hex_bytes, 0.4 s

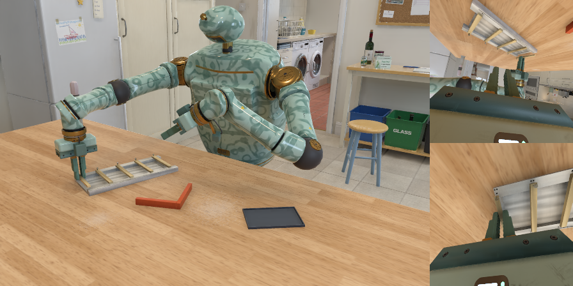R -416 486 1065, 0 100 0, 79 0 61, 8. L -144 362 1096, -77 56 30, -37 -1 -93, 13. Base. Camera 1286, 0 33 94, 100 -1 0

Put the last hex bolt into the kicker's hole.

82481184E805828802FEE800800800800800800E14800800800
